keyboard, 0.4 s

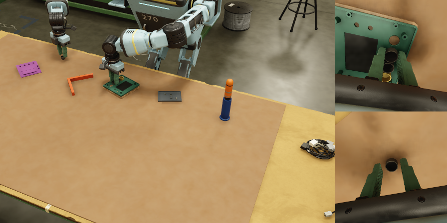R -559 1128 1851, -1 100 0, 76 1 -65, 32. L -250 1132 1602, 0 100 1, -76 -1 65, 22. Base. Camera 1161, 1 64 77, 100 -2 0

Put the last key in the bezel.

R> d1 f11 L> x10
